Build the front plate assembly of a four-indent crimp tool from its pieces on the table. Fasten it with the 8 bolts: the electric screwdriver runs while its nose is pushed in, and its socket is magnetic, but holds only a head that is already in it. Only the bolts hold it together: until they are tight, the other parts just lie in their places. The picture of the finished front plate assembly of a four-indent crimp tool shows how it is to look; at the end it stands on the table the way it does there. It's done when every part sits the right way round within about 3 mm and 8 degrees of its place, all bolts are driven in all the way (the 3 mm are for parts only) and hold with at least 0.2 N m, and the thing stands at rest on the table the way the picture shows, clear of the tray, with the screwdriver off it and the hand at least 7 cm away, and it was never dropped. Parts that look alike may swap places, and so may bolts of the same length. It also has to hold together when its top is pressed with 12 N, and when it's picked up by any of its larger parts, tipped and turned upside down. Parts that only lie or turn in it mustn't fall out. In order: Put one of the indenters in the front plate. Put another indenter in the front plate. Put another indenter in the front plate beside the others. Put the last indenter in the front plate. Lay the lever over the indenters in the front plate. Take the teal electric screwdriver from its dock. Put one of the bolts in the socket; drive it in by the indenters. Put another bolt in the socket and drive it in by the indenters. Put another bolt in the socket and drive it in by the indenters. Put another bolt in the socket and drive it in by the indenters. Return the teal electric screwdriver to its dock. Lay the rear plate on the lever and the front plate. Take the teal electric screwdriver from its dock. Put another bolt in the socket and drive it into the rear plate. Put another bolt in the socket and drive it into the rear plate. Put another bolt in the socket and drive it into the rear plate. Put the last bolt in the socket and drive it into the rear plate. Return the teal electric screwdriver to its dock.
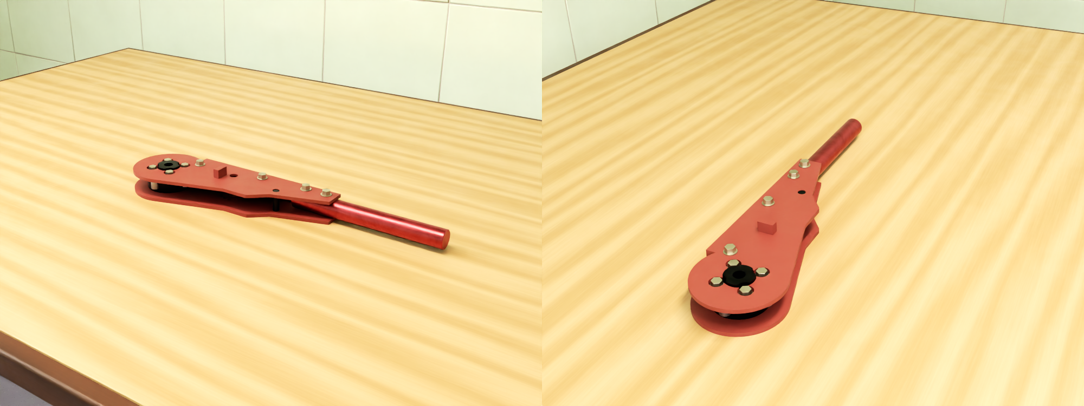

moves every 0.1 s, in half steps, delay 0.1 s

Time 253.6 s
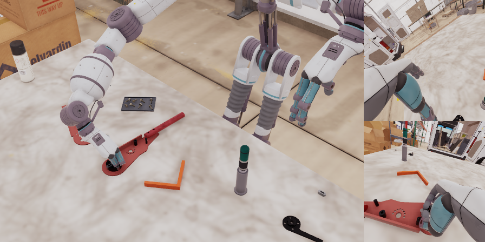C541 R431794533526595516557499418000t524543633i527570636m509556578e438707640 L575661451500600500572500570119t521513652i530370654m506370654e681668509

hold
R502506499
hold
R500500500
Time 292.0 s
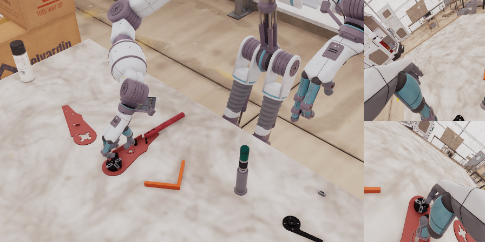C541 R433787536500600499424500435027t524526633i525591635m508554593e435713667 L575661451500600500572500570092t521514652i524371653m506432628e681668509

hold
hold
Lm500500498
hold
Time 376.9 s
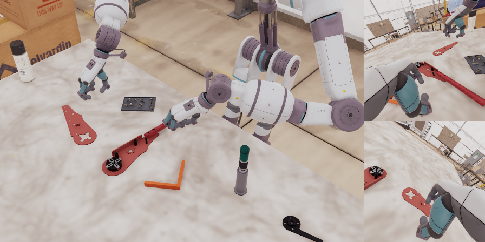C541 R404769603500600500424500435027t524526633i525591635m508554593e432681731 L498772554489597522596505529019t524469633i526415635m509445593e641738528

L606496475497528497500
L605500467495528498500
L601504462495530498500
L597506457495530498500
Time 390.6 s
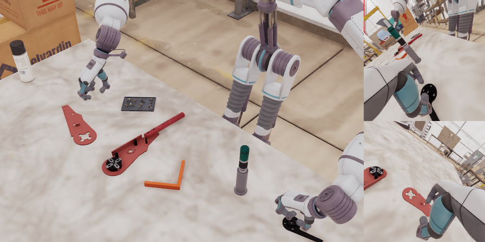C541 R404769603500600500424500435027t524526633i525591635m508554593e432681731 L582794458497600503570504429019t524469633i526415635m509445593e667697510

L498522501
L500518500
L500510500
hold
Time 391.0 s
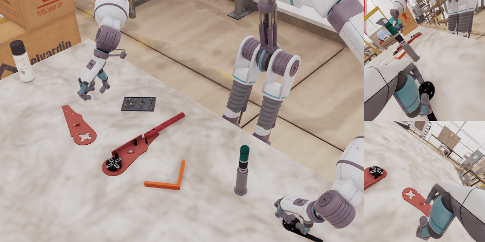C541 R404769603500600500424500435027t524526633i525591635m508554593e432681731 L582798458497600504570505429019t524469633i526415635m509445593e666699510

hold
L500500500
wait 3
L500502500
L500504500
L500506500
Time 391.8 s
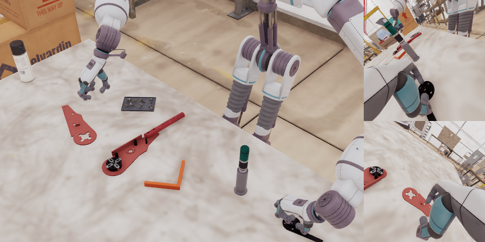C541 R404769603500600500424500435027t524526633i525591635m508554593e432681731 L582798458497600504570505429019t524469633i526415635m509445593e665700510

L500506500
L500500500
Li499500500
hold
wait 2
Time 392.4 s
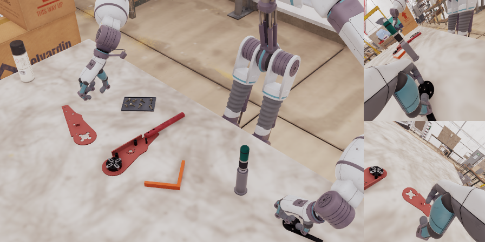C541 R404769603500600500424500435027t524526633i525591635m508554593e432681731 L582798458497600504570505429019t524469633i525415635m509445593e665700510

hold
Lt499500501
hold
L503498501
L503498501497500499500t500498500i500502500
Lt501495500i501505500
Li501505500
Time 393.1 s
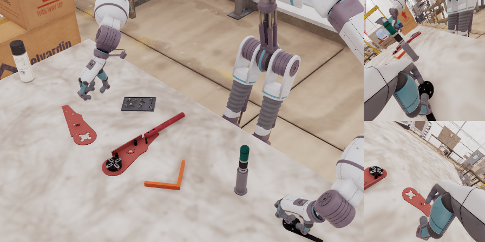C541 R404769603500600500424500435027t524526633i525591635m508554593e432681731 L582798458498600503570504429016t524468634i526417635m509445593e666699510

Lt500496500i501505500
Lt500502500i500501500
Lt500499498i500503498m500500499
Lm500500497
Lt500496499i500504499
L502500499m500500497
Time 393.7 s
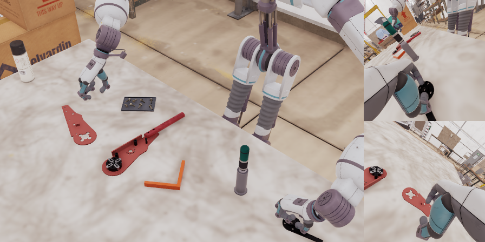C541 R404769603500600500424500435027t524526633i525591635m508554593e432681731 L582798458498600503570504429013t524466633i526420635m509445591e666699510

hold
Lm500500498
L500500500
hold
Lt501498499
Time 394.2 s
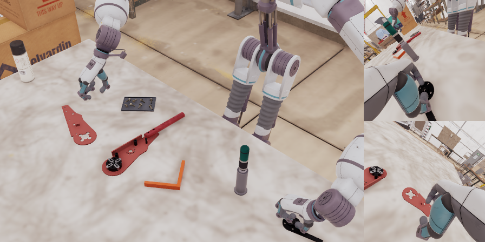C541 R404769603500600500424500435027t524526633i525591635m508554593e432681731 L582797458498600503570504429012t524466633i526420635m509445588e666699510

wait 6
Li501504498
Lt501495499i501506498m500500499
Lt501495498m500500498
Lt500494498i501507497
Lm500500498
Lt501493498i502508497
Lt501492497m500500498
Li502509496
Lt501491497i501510496m500500498
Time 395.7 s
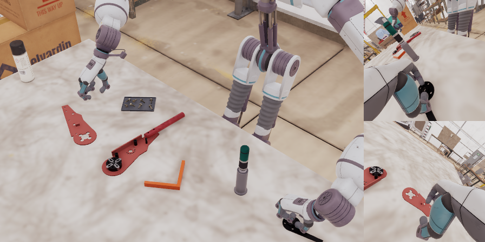C541 R404769603500600500424500435027t524526633i525591635m508554593e432681731 L582797458498600503570504429012t524465633i527421636m509445584e666699510

hold
Lt501490496m500500498
Lt501489496i502511495
Li502512495m500500498
Lt501488495
Li502513494m500499498
Lt502487495
hold
Lm500500499
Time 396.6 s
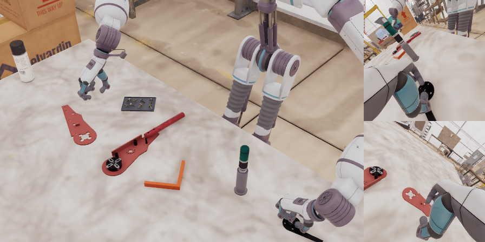C541 R404769603500600500424500435027t524526633i525591635m508554593e432681731 L582797458498600503570503429012t524465634i526421636m509444579e666699510

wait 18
Lt501487495
hold
hold
hold
hold
hold
hold
hold
hold
hold
hold
hold
hold
hold
hold
L500500500
L500498500
L502492499
L499484498
L499472498
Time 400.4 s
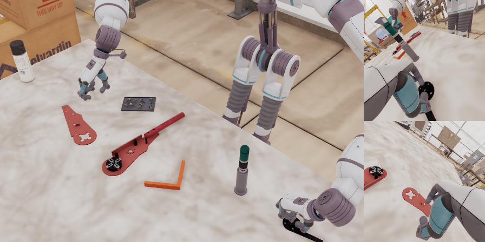C541 R404769603500600500424500435027t524526633i525591635m508554593e432681731 L583796458498600503570503429012t524465634i526421636m509444579e667698510

L498456501
L501438502
L493426505501498497500
L477426513503494490500
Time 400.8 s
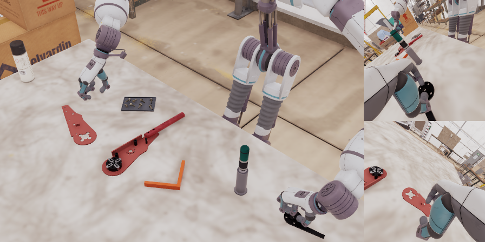C541 R404769603500600500424500435027t524526633i525591635m508554593e432681731 L582785458498600502571503429012t524465634i526421636m509444579e671692509

L450444525504490483500
L422476538505484474500
L404502547504480471500e444530481
L397504550501478470500
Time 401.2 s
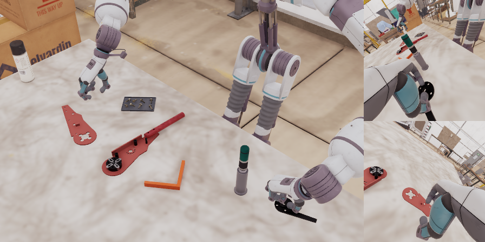C541 R404769603500600500424500435027t524526633i525591635m508554593e432681731 L569778466514599506577493437012t524465634i526421636m509444579e664693506

L396498548498476471500
L395498551496476474500
L397498550493476477500
L400496547492474479500t502487494
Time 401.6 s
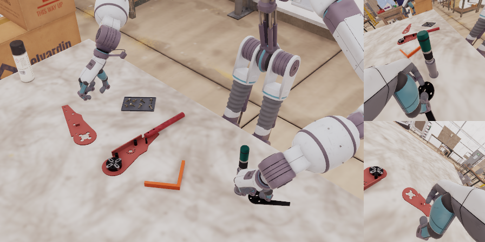C541 R404769603500600500424500435027t524526633i525591635m508554593e432681731 L551778474530595508583478449012t524465634i526421636m509444579e654699503

L402498546489474483500
L402500546488474485500e428522491
L400500547487474488500
L400500547486474490500
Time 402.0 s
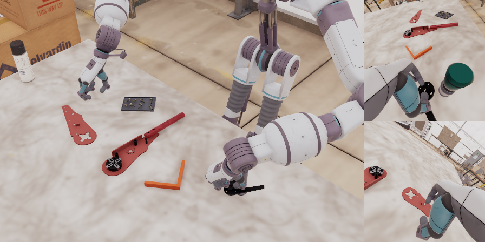C541 R404769603500600500424500435027t524526633i525591635m508554593e432681731 L529778484541591508588463469012t524465634i526421636m509444579e634706501

L402504546486474492500
L402504546485474495500
L401504544484474497500
L399502543485474501500
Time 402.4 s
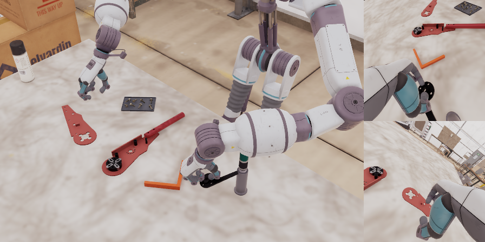C541 R404769603500600500424500435027t524526633i525591635m508554593e432681731 L511779492544589508589457487012t524465634i526421636m509444579e622710501

L399500543484472504500
L399500545484472504500e426520513
L401498544483472506500
L400498542485474510500
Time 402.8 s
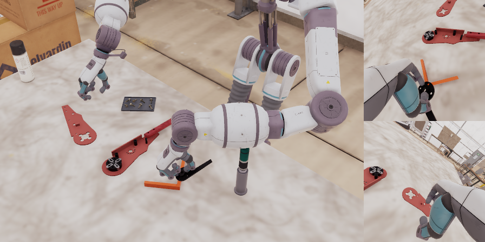C541 R404769603500600500424500435027t524526633i525591635m508554593e432681731 L488779502541591507590458513012t524465634i526421636m509444579e602716504

L401498544485474512500
L403496543486472514500
L406498544487472516500
L406500546486474518500t501486494
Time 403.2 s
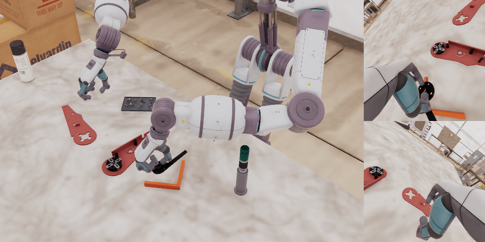C541 R404769603500600500424500435027t524526633i525591635m508554593e432681731 L467778510532595506588468534012t524465634i526422636m509444579e587721510

L406500546486474520500e439522536
L407498548487474522500
L409498547490474523500
L410500551491474527500
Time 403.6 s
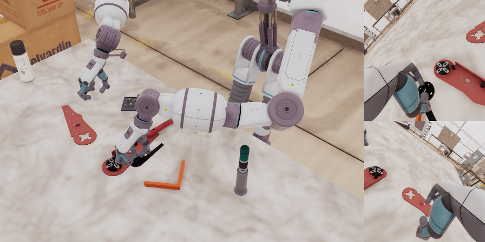C541 R404769603500600500424500435027t524526633i525591635m508554593e432681731 L449778518519598503584482550012t524465634i526421636m509444579e577724516

L413504548491474527500
L421510545491478527500e455528551
L436522535493482522500
L464538518497490514500
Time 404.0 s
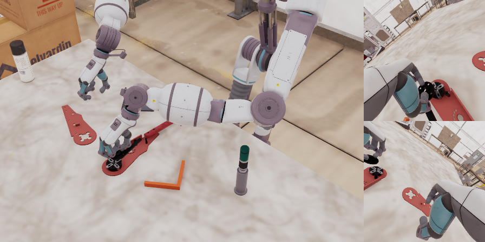C541 R404769603500600500424500435027t524526633i525591635m508554593e432681731 L430780528500600499575501566012t524465634i526422636m509444579e564731529

L486546508498496507500
L500542500
L502530499
hold
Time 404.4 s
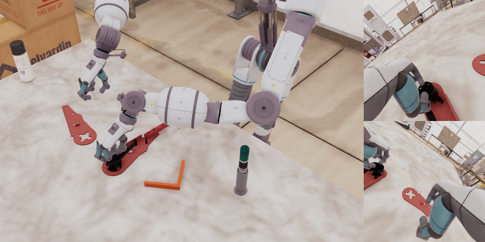C541 R404769603500600500424500435027t524526633i525591635m508554593e432681731 L428787529497600498574503567012t524465634i526422636m509444579e564734532

L503504501
hold
hold
hold
hold
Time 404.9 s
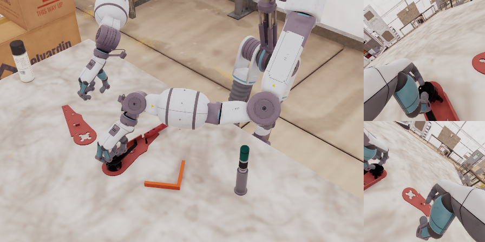C541 R404769603500600500424500435027t524526633i525591635m508554593e432681731 L428788529497600498574504567012t524465634i526422636m509444579e564735533

Lt500486493
hold
hold
hold
hold
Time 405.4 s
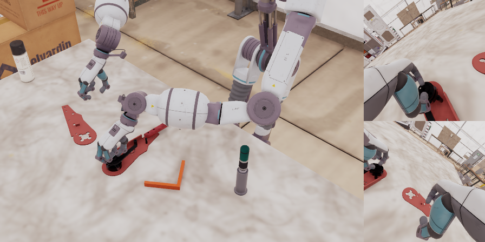C541 R404769603500600500424500435027t524526633i525591635m508554593e432681731 L428788529497600498574504567012t523465634i526421636m509444579e564735533

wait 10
Lt502486493
hold
hold
hold
hold
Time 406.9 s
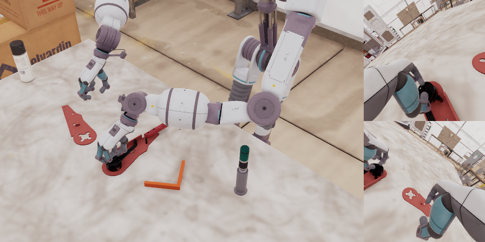C541 R404769603500600500424500435027t524526633i525591635m508554593e432681731 L428788529497600498574504567012t524465634i526421636m509444579e564735533

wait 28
L499502498504500499500
L501504497507498497500
L500506496512498498500
L499506496513498499500
L499506496511498500500
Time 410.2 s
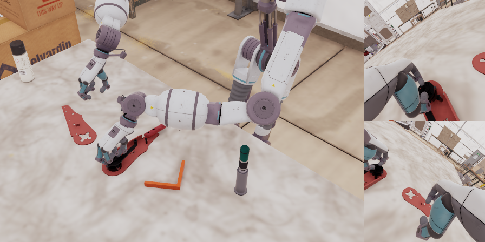C541 R404769603500600500424500435027t524526633i525591635m508554593e432681731 L428789529498600504573499568012t524465634i526421636m509444579e564735533

L499506498508498499500e497496497
L502506499506498498500
hold
hold
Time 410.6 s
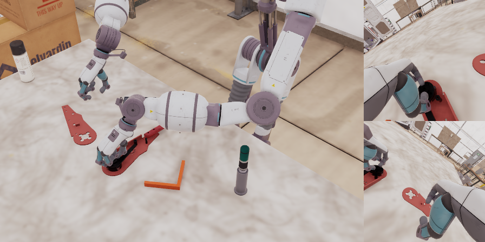C541 R404769603500600500424500435027t524526633i525591635m508554593e432681731 L428791529499600509572495569012t524465634i526421636m509444579e563734533

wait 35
Lt501486493
hold
Li502512495
hold
hold
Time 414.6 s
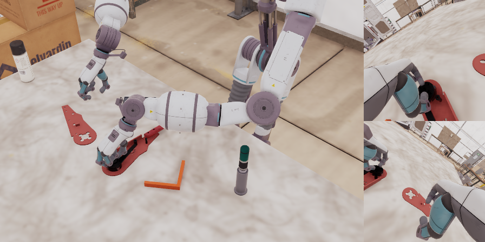C541 R404769603500600500424500435027t524526633i525591635m508554593e432681731 L428791529499600509572495569012t524465634i526421637m509444579e563734533

hold
Lt501487494
Li503513493
hold
hold
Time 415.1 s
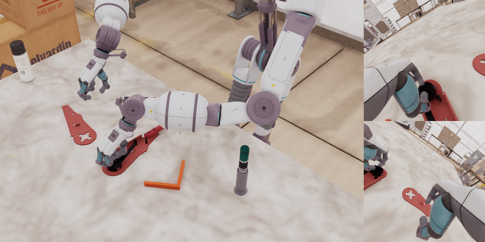C541 R404769603500600500424500435027t524526633i525591635m508554593e432681731 L428791529499600509572495569012t524465633i526421637m509444579e563734533

hold
hold
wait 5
L500500500496500506500
L500502500493500509500
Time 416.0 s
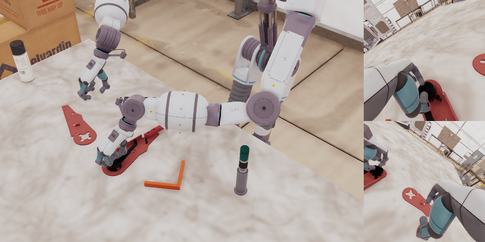C541 R404769603500600500424500435027t524526633i525591635m508554593e432681731 L428791529498600509572495569012t523465633i527421637m509444579e564734533

L501504502494500507500t502487494
L500502500497500503500
hold
L500500500
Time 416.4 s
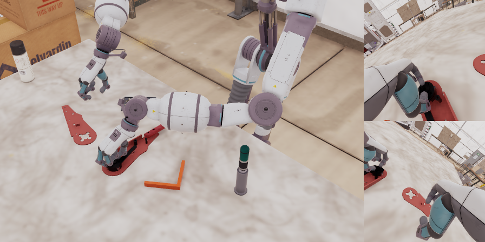C541 R404769603500600500424500435027t524526633i525591635m508554593e432681731 L428791529494600505572501569012t524465633i527421637m509444579e565736533

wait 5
Lt501488495
L500500500t501494498i501506498
Lt500501500i500500501
Li500499500
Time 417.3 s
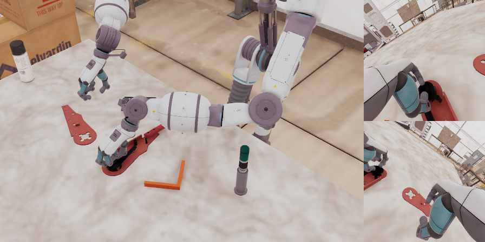C541 R404769603500600500424500435027t524526633i525591635m508554593e432681731 L428792529494600505572501569012t524465634i527421636m509444579e565736533

Li500498500m500500501
Lt500502500i500497499
Lt500504500i499494499m500501506
Lt500504500m500500507
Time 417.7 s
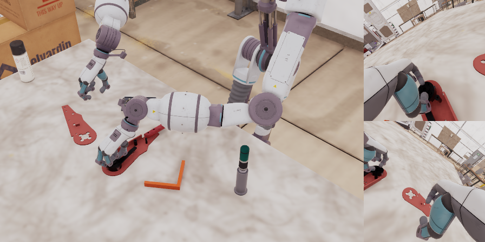C541 R404769603500600500424500435027t524526633i525591635m508554593e432681731 L428792529494600505572501569015t524467633i527419636m509444580e565736533

Lt500502500m500500507
Li499499500m500500507
Lm500501506
L500494500
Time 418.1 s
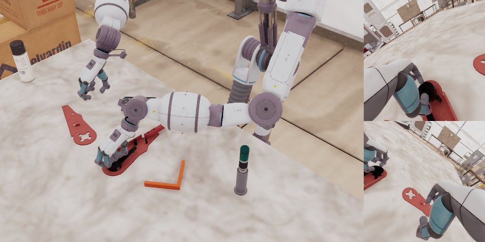C541 R404769603500600500424500435027t524526633i525591635m508554593e432681731 L428792529494600505572501569019t524469633i526415636m509445590e565736533

L500486500m500500502
L500476500
L500470500
L499472498
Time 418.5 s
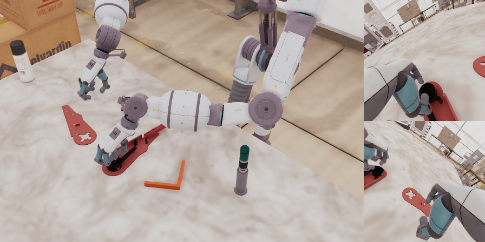C541 R404769603500600500424500435027t524526633i525591635m508554593e432681731 L428787529494600505572501569019t524469633i525415636m509445592e565735532

L499478498
L499486498
hold
hold
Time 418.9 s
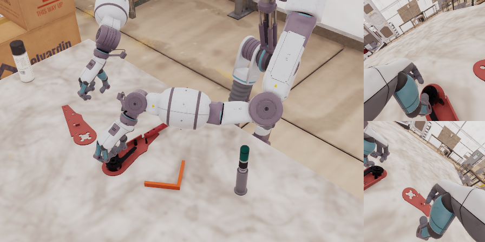C541 R404769603500600500424500435027t524526633i525591635m508554593e432681731 L428784528494600505572501569019t524469633i525415636m509445592e565734531

hold
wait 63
L501504502498500501500
L501510504496502500500
L503520507493502498500e498500501
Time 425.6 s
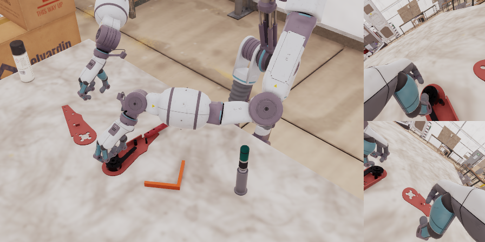C541 R404769603500600500424500435027t524526633i525591635m508554593e432681731 L428785529494600504573502569019t524469633i525415636m509445592e565734532

L501526508489502498500
L501528508489502498500
L500526506
L501516502
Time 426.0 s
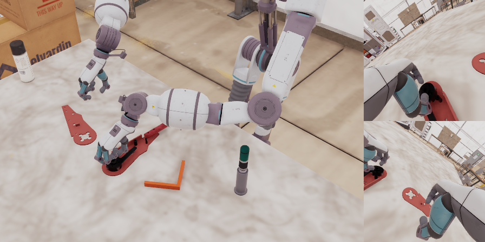C541 R404769603500600500424500435027t524526633i525591635m508554593e432681731 L428790530496600497574505568019t524469633i525415636m509445592e565735533

L502508499
hold
hold
hold
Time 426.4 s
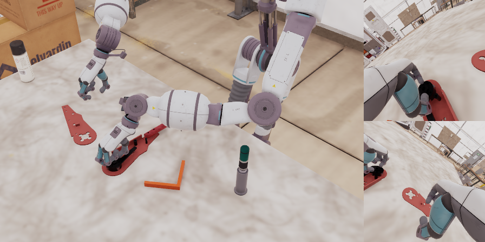C541 R404769603500600500424500435027t524526633i525591635m508554593e432681731 L428791530496600497574505568019t524469633i525415636m509445592e565736533

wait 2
L500502500
L500506500499500498500
L501508502
L503504503
hold
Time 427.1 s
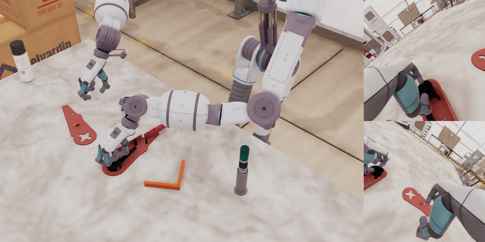C541 R404769603500600500424500435027t524526633i525591635m508554593e432681731 L428792530496600497574505568019t524469633i525414636m509445592e565736534

L503500501
hold
hold
Li500500499
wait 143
L501500502
hold
hold
hold
hold
hold
hold
Li500501501
hold
hold
Li500501500
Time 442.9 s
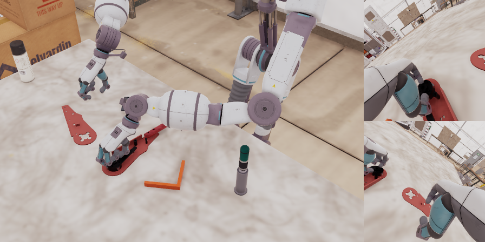C541 R404769603500600500424500435027t524526633i525591635m508554593e432681731 L429792530496600497574505568019t524469633i525414636m509445592e565736534

hold
hold
hold
hold
hold
hold
hold
Li500500499
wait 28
Li500500501
hold
hold
hold
hold
hold
hold
Li500501499
hold
hold
hold
hold
hold
hold
Li500500501
hold
hold
hold
hold
hold
hold
Li500500499
hold
hold
L500498500
L499492498
L497484497
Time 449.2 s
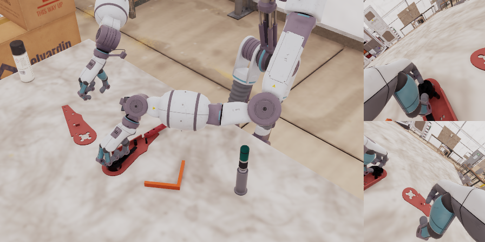C541 R404769603500600500424500435027t524526633i525591635m508554593e432681731 L429792530496600497574505568019t524469633i525414635m509445592e565736534

L497480497
L500482500
L501490502
hold
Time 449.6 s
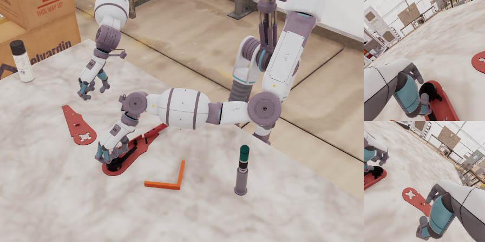C541 R404769603500600500424500435027t524526633i525591635m508554593e432681731 L429788530496600497574505568019t524469633i525414635m509445592e565735533

hold
L500500500
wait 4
L502500499
L510500505
L521502511
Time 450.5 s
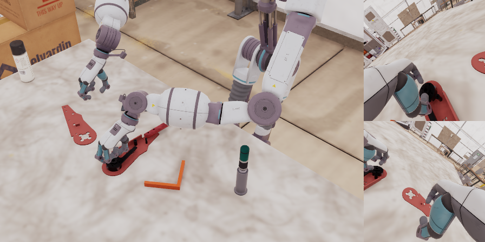C541 R404769603500600500424500435027t524526633i525591635m508554593e432681731 L429788530496600497574505567019t524469633i525414635m509445592e565735533

L538504520e533510492
L551502528
L562502534
L568504538
